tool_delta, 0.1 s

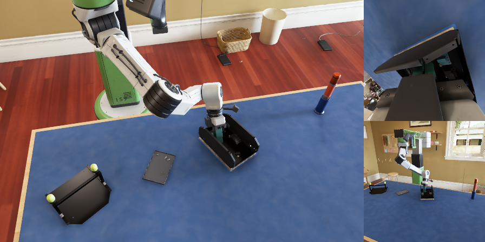R 160 1020 784, 16 91 -39, -26 42 87, 9. Base. Camera 1819, 0 75 66, 100 0 0

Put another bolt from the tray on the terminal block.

R500498496500500500501
